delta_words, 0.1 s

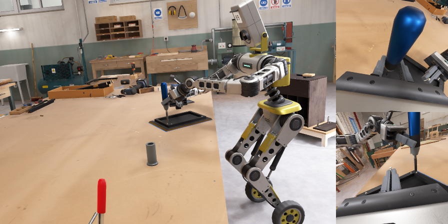R 38 421 1701, 13 0 -99, -99 0 -13, 2. L -43 369 1590, -70 54 46, 55 0 84, 34. Base. Camera 521, -2 26 97, 100 8 0

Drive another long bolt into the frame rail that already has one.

R right 0 open 2 L up 2 tipaway 0 close 10 B500500500
